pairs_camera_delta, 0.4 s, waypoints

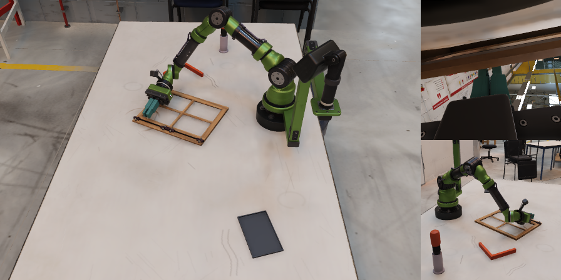R -247 -105 1552, -43 81 -40, 89 31 -33, 6. Camera 1043, -1 -72 -69

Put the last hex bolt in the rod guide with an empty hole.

position x=-8 y=-3 z=+3 rotation rx=-0.5 ry=-0.4 rz=+0.3 grip=-6
